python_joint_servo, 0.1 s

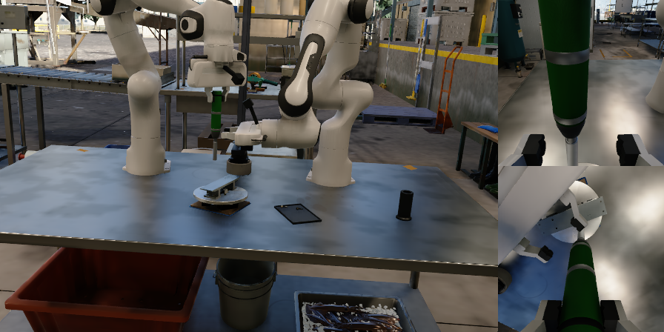R joints 97 -22 -50 131 -19 65 11, 409 -42 1108, 1 -1 -100, 72 -69 1, 30. L joints -10 7 38 149 113 73 21, 400 -10 1000, -1 -100 -3, -100 1 0, 56. Camera 1883 150 1309, -96 -6 -27, -7 100 4
right.servo_j([1.698, -0.384, -0.875, 2.281, -0.339, 1.138, 0.198])
right.gripper.move(0.030)
left.servo_j([-0.175, 0.118, 0.668, 2.606, 1.979, 1.279, 0.370])
left.gripper.move(0.056)

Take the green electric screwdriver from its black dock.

right.servo_j([1.603, -0.430, -0.868, 2.294, -0.365, 1.166, 0.297])
right.gripper.move(0.000)
left.servo_j([-0.206, 0.069, 0.634, 2.650, 1.921, 1.304, 0.281])
